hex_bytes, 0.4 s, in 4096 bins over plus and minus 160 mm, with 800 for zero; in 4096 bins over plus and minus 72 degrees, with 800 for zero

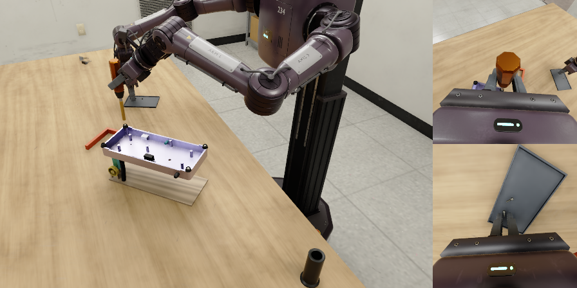R -382 767 1372, 0 100 0, 45 0 -89, 10. L -308 478 947, -75 64 16, 21 0 98, 29. Base. Camera 782, 0 60 80, 100 0 0

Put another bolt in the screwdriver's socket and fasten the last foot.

7FE7FB808800800800FFB800800800800800800D19800800800
